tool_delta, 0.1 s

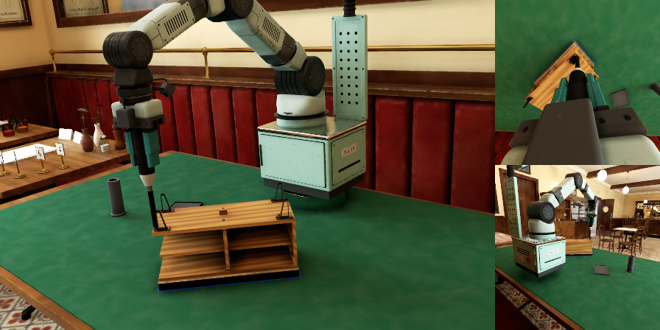R -234 277 984, 1 100 0, -88 1 47, 33. Camera 573, -2 30 95, 100 8 0

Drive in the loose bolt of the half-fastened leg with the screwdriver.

R501501499501500500467
